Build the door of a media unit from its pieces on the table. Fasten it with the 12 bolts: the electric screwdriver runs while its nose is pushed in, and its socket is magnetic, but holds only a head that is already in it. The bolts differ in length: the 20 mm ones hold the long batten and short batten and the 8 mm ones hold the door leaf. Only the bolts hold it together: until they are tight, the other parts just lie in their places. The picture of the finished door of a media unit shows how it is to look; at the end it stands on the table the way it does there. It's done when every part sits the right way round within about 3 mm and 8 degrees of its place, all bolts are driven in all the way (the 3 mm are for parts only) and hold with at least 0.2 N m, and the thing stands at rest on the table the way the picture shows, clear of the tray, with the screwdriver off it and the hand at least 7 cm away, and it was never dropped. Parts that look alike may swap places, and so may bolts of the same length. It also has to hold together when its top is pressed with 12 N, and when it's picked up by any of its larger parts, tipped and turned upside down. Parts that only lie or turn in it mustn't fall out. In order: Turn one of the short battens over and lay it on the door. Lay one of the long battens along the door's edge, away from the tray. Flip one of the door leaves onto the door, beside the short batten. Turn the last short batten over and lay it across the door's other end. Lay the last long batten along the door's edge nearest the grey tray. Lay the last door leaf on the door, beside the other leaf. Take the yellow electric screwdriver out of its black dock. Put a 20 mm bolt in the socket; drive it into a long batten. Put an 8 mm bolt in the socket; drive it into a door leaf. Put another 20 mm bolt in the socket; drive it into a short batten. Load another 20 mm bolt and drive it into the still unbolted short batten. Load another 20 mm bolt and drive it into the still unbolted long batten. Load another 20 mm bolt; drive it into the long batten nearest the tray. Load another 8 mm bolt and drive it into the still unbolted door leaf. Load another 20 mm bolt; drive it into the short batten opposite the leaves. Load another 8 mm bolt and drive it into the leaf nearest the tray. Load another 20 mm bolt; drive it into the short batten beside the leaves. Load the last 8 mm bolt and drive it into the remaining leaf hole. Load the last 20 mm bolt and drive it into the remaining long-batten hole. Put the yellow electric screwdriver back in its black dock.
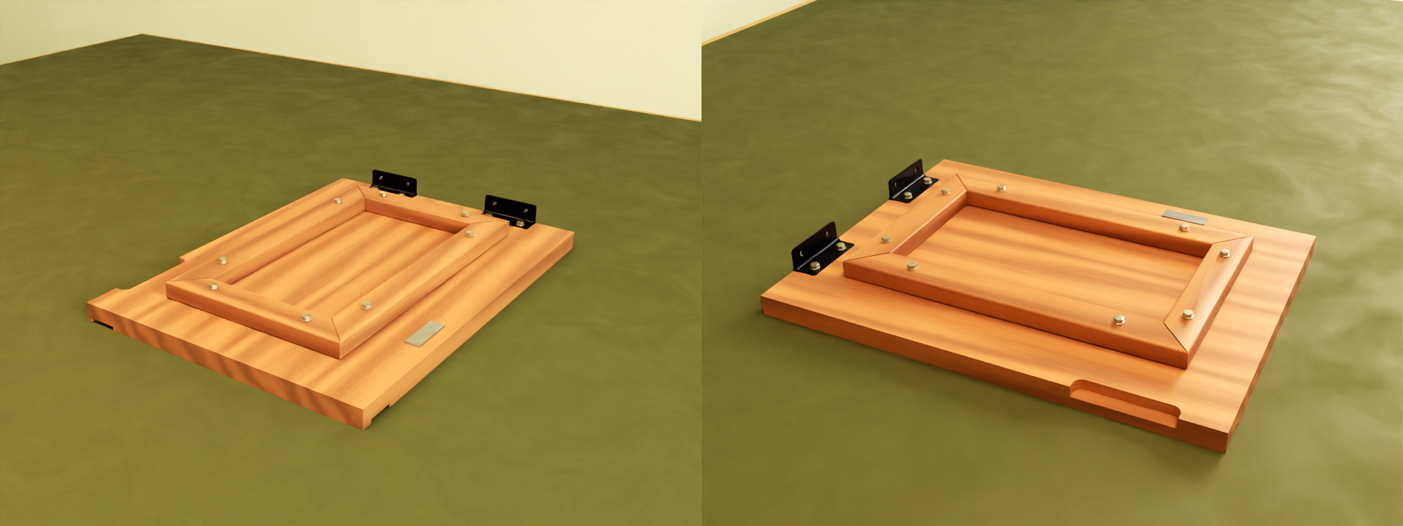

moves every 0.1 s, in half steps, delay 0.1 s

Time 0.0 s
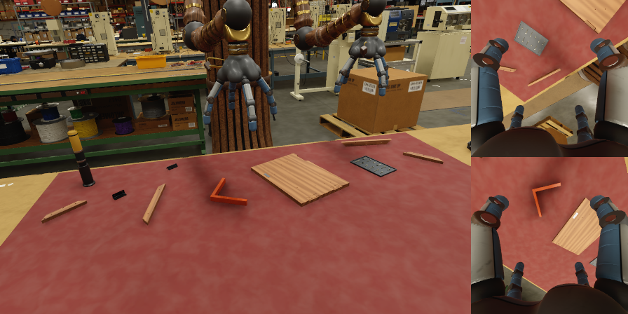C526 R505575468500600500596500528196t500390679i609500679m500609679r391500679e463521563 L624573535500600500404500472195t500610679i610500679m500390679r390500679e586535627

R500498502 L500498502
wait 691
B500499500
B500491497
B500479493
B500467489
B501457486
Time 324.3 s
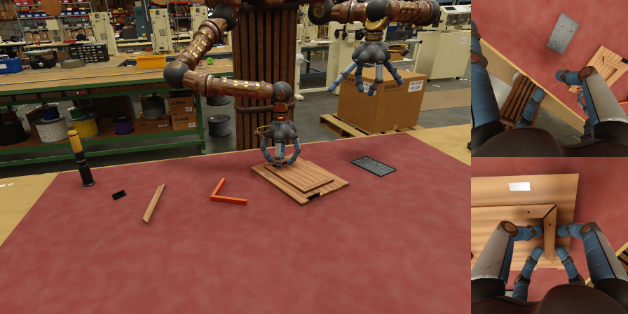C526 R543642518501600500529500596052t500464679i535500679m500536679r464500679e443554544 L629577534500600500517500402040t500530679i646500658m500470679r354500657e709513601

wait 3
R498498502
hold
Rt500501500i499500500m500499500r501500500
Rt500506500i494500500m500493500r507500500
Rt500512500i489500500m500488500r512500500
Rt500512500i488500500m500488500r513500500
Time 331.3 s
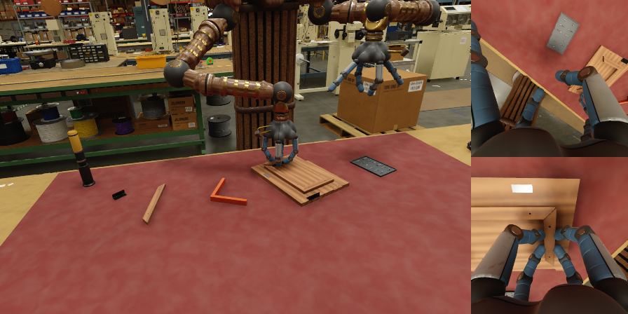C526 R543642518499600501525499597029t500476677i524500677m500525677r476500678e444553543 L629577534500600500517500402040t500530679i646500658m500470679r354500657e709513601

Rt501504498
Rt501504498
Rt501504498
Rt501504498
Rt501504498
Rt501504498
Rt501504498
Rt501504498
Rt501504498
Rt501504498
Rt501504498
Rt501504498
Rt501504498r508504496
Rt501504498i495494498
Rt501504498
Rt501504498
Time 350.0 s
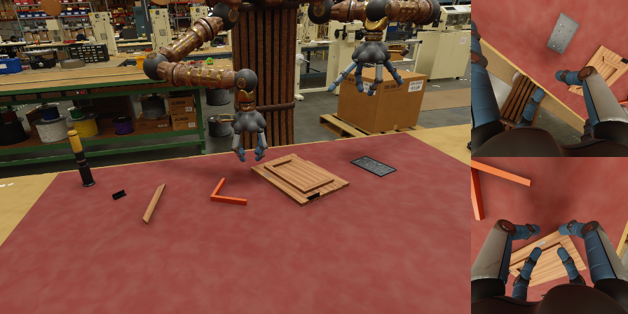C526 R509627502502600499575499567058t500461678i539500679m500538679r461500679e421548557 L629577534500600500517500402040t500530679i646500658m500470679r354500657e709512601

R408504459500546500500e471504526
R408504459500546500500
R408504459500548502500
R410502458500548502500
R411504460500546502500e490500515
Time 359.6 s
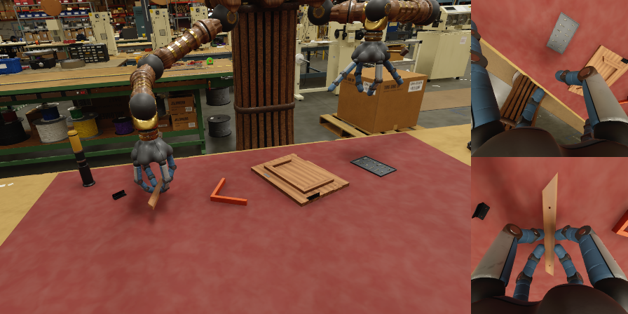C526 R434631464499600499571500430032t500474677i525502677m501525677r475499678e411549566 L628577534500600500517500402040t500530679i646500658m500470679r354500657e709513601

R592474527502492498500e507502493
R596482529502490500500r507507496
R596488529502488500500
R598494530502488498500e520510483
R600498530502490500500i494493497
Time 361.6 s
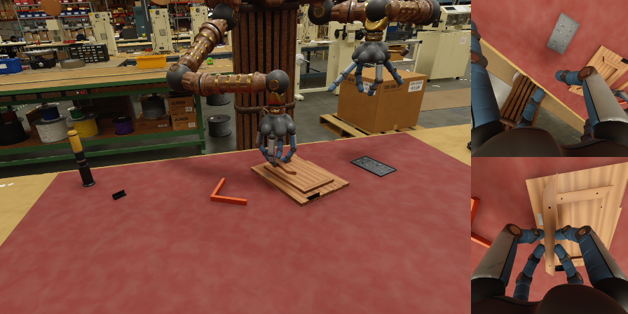C526 R538627493500600500593500462032t500474677i525501677m501525677r475499677e445558545 L629577534500600500517500402040t500530679i646500658m500470679r354500657e709513601

R594504527500490500500
R592506525500490498500
R587512524500490498500
R573520521500490498500e564504482
R559526519500492498500
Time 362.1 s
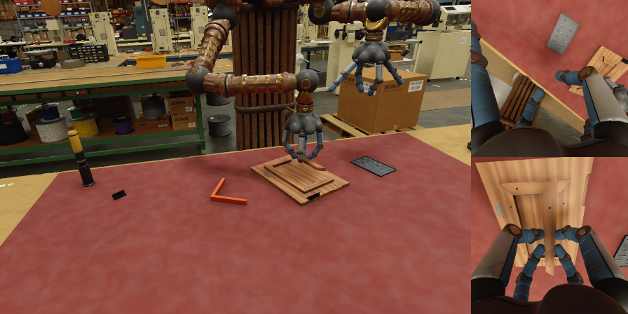C526 R564630500499600500596501471032t500474677i525501677m501525677r475499677e464559538 L629577534500600500517500402040t500530679i646500658m500470679r354500657e709513601

R538528514
R523526509
R509520507
R500512504
R498504500
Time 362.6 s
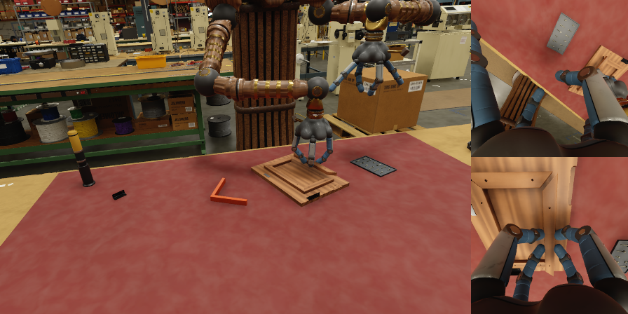C526 R572637503500600500596500473032t500474677i525501677m501525677r475499677e473562537 L629577534500600500517500402040t500530679i646500658m500470679r354500657e709513600

R498500500498498500500
Rt500506497
R498498502500500500500
hold
hold
hold
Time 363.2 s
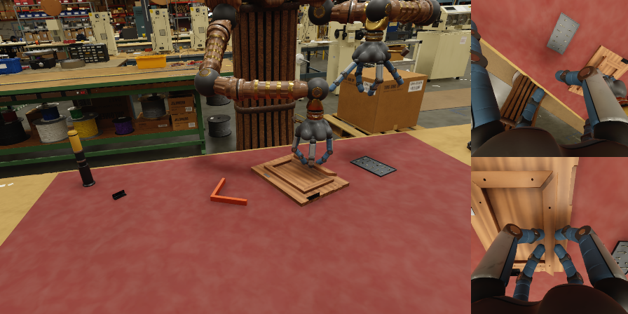C526 R572638503500600500597500474032t500474677i525502677m501525677r475499677e473562537 L629577534500600500517500402040t500530679i646500658m500470679r354500657e709513601

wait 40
R496500502
R496504502
R494510503
R495514505
R495514505
R494512503
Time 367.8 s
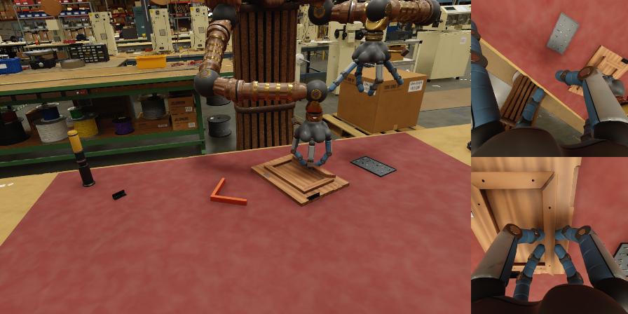C526 R571640503500600500597500474032t500474677i525502677m501525677r475499677e473564538 L629577534500600500517500402040t500530679i646500658m500470679r354500657e709513601

R494508503500498500500t501506498
R496504502t500503499i494500497m500494497r507500497
hold
R498500502
hold
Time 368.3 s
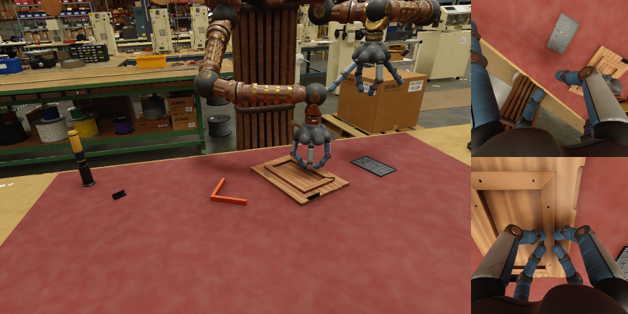C526 R570642503499600500597501475027t500477676i523500677m500524677r476499677e473564538 L629577534500600500517500402040t500530679i646500658m500470679r354500657e709513601

hold
hold
hold
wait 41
R498498502502502500500
hold
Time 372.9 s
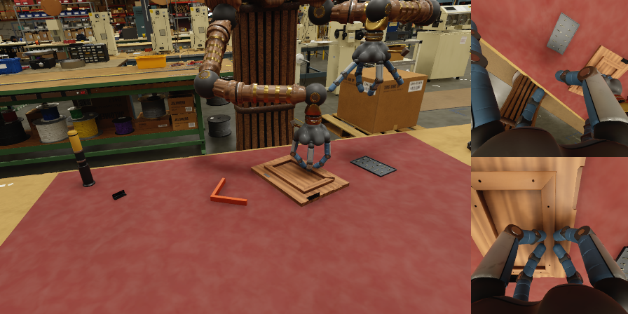C526 R570642503499600500597501474026t500477676i523501676m501523676r477498677e473564539 L629577534500600500517500402040t500530679i646500658m500470679r354500657e709513601

R498498500502502502500
R496500500502502502500
hold
R498502500
R498502500
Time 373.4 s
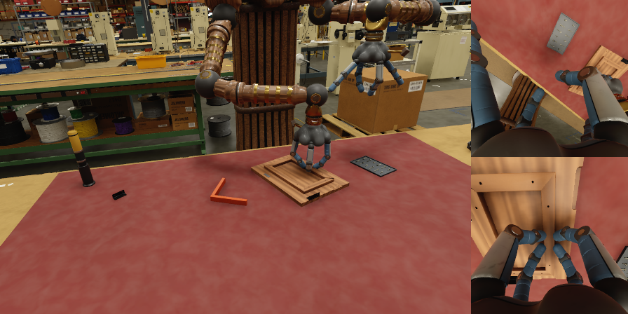C526 R570642503498600502596502473026t500477676i522501676m502523676r477498677e474564538 L629577534500600500517500402040t500530679i646500658m500470679r354500657e709513601

hold
R496500502
hold
R498500502
hold
hold
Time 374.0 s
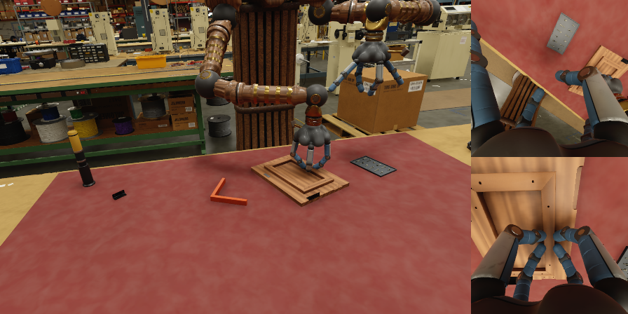C526 R570643503498600502596502473026t500478676i522501676m502523676r478498677e474564538 L629577534500600500517500402040t500530679i646500658m500470679r354500657e709513601

Ri496498499
Rt500500501i497498499m498497499r503502499
Rt500495502i503498501m498503501r496502501
Rt500489503i511498503m498511503r489502503
Rt500487502i514499503m498513503r486502503
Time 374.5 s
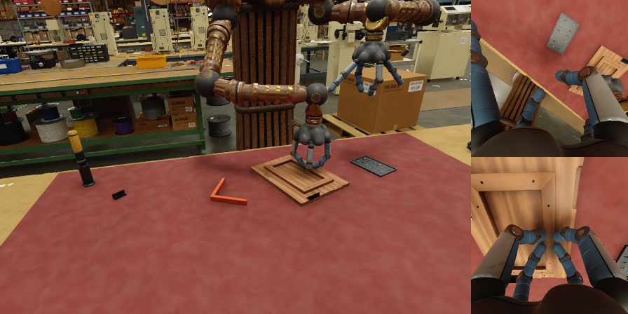C526 R570642503499600502596502473026t500477676i522501676m502522676r478498676e474564538 L629577534500600500517500402040t500530679i646500658m500470679r354500657e709513601

R498504502t500490502i516499505m499512503r487502503
R498498502t500496501i507500502m499506501r494501501
Rt500499500r496501500
Rr499500500
hold
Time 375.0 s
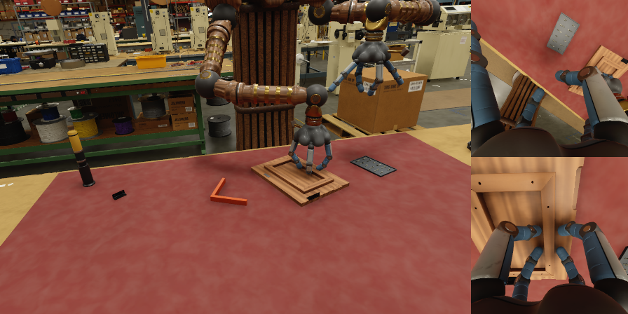C526 R570643503499600502596502473052t500464679i536500679m500536679r464500679e474564538 L629577534500600500517500402040t500530679i646500658m500470679r354500657e709513601

hold
hold
R498496500r501500500
R498494502
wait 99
R498498500
R498494500
R498486502e503488492
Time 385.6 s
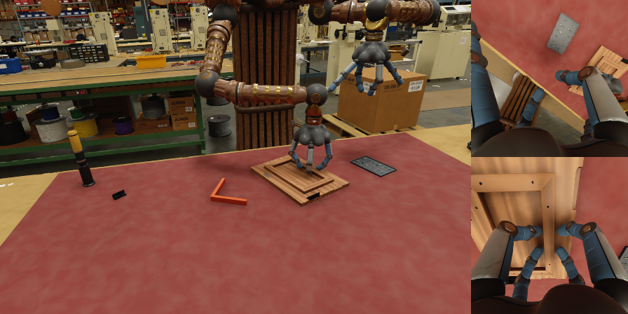C526 R570642503499600502596502473052t500464679i536500679m500536679r464500679e474564538 L629577534500600500517500402040t500530679i646500658m500470679r354500657e709513601

R498470502
R498456500
R498446502
R498442504
R498452502
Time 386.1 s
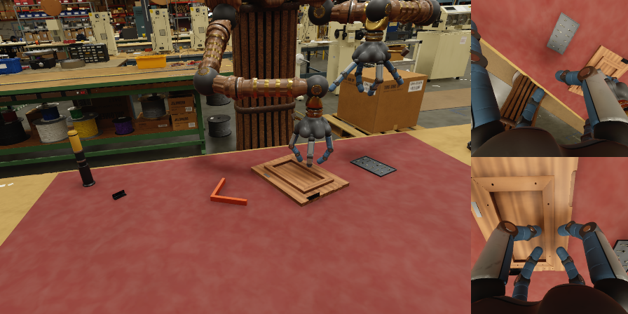C526 R570633503499600502596502473053t500464679i536500679m500536679r464500679e472560536 L629577534500600500517500402040t500530679i646500658m500470679r354500657e709513601

R496466500
R496482502
hold
hold
hold
hold
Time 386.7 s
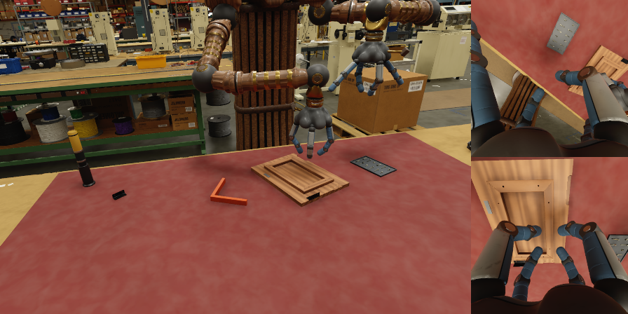C526 R570626503499600502596502473053t500464679i536500679m500536679r464500679e472558535 L629577534500600500517500402040t500530679i646500658m500470679r354500657e709513601

hold
Rt500496502i505500502m500504502r494500502
Rt500479506i529500506m500521506r475500506
Rt500453506i561500503m500547506r426500500
Rt500444501i585500488m500561500r404500482
Rt500450494i572500480m500553494r420500474
Rt500470494i551500475
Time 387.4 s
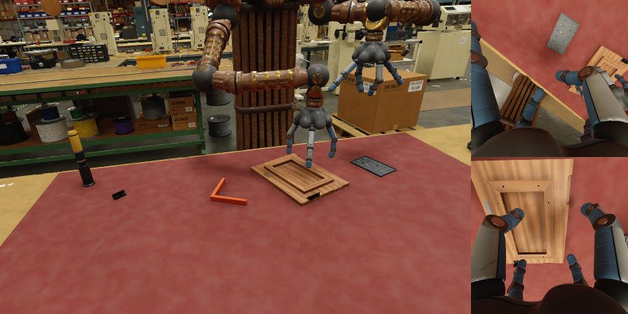C526 R570626503499600502596502473172t500404683i619500676m500596683r371500671e472558535 L629577534500600500517500402040t500530679i646500658m500470679r354500657e709513601

Rt500485496r483500487
Ri514500489m500505498
hold
Rt500501500
Rt500501500r499500499
